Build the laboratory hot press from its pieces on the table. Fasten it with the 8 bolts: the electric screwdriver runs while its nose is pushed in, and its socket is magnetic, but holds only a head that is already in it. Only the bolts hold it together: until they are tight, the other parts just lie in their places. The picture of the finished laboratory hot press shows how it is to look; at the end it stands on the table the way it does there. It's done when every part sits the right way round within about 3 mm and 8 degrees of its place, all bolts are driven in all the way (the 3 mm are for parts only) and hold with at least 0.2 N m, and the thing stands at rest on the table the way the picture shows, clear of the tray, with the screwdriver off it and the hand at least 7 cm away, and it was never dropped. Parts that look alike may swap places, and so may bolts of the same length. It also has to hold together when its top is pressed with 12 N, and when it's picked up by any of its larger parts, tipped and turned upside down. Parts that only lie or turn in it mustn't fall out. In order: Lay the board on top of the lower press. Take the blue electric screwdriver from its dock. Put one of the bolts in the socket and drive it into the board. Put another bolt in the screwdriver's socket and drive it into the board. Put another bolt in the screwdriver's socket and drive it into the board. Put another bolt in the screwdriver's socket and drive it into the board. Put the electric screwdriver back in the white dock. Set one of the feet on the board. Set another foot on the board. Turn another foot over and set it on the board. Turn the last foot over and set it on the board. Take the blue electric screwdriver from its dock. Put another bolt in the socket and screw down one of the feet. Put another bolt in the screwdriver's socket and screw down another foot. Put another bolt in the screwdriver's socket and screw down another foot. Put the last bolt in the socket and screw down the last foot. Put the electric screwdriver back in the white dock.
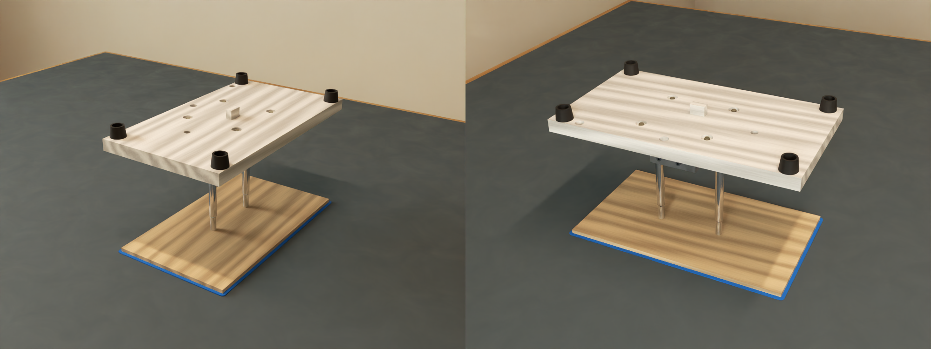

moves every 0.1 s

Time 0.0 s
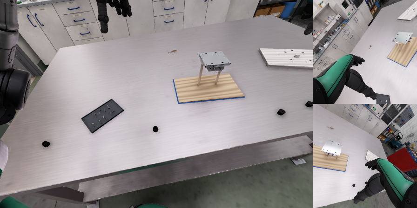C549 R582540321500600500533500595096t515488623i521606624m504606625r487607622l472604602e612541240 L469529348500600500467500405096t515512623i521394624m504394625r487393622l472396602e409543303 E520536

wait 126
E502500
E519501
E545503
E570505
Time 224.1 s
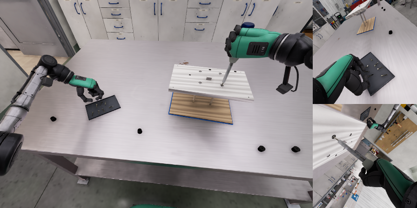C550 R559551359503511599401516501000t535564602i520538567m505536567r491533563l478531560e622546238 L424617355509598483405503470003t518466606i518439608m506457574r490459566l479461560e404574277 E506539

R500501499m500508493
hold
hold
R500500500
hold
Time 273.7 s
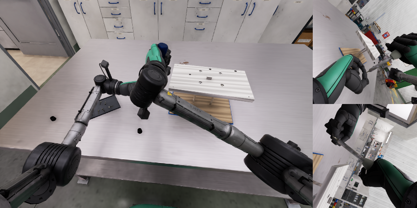C550 R510563348571527565434496575000t535564602i520538567m505537567r491533563l478531560e565581272 L491595338565503424425487435000t518459605i519446607m506455563r490457556l478459551e432590276 E506539

R496498505505483500500
R496498505505483500500
R495498505504483500500
R495498504504483499500
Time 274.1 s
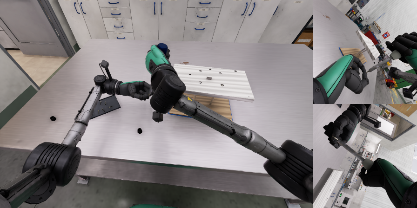C550 R508563351553522582417492556000t535564602i520538567m505537567r491533563l478531560e575581269 L491595338565503424425487435000t518459605i519446607m506455563r490457556l478459551e432590276 E506539

R495497504505483499500
R494497503505483500500
R494497503504482500500
R494498502504482500500i500507491
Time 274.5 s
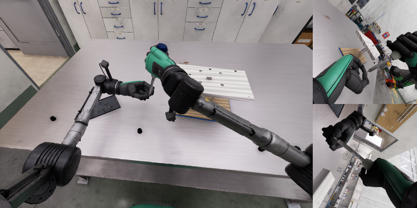C550 R505562352534516593407490536000t535564602i520538567m505537567r491533563l478531560e585579265 L491595338565503424425487435000t518459605i519446607m506455563r490457556l478459551e432590276 E506539

R494498502504483500500
R494498502504484499500
R495498501503486499500l499510488
R496498501502488500500
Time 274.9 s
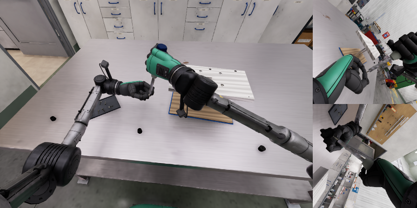C550 R501561353509509599401490510000t535564602i520538567m505537567r491533563l478531560e592575263 L491595338565503424425487435000t518459605i519446607m506455563r490457556l478459551e432590276 E506539

R496498501502490500500
R497498500502492500500
R498499500501494500500
R499499500500496500500
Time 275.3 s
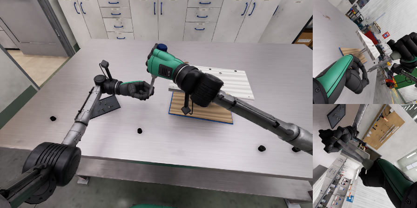C550 R499560354497506600401490498000t535564602i520538567m505537567r491533563l478531560e595572263 L491595338565503424425487435000t518459605i519446607m506455563r490457556l478459551e432590276 E506539

hold
hold
hold
hold
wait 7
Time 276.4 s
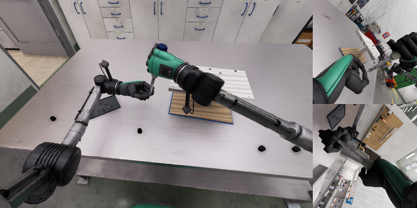C550 R499560354496505600401490496000t535564602i520538567m505537567r491533563l478531560e596572263 L491595338565503424425487435000t518459605i519446607m506455563r490457556l478459551e432590276 E506539

Ri501506490m500508492
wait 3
Lt500495497
Rm500508493
hold
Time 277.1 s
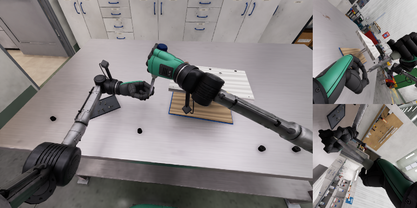C550 R499560354496505600401490496000t535564602i520538567m506536567r491533563l478531560e596572263 L491595338565503424425487435000t518459605i519446607m506455563r490457556l478459551e432590276 E506539

hold
hold
hold
hold
Ri500507491
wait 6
Rm499508493
hold
hold
Rr498510491
hold
hold
Rm500508493
hold
hold
hold
hold
hold
Rr499511491
hold
hold
hold
hold
Ri501506490
Rm500508493
hold
hold
hold
hold
Lt499495497
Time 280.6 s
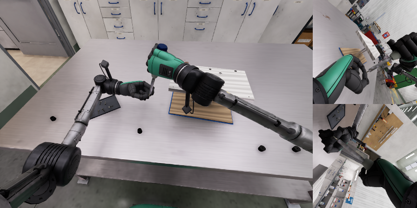C550 R499560354496505600401490496000t535564602i520538567m505536567r491533563l478531560e596572263 L491595338565503424425487435000t518459605i519446607m506455563r490457556l478459551e432590276 E506539

hold
hold
hold
Ri500507491 Lt500496498i501503499
Lt500499499i500501499
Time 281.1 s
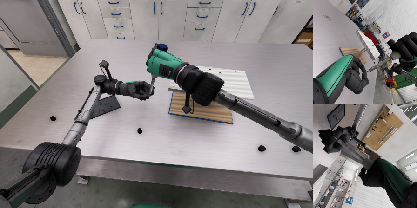C550 R499560354496505600401490496000t535564602i520538567m505536567r491533563l478531560e596572263 L491595338565503424425487435000t517459605i519446607m506455563r490457556l478459551e432590276 E506539

Lt500501500i500499500
hold
Lt500502500i500498500
Lt500506500i499495500m500501503r500502502l500501502
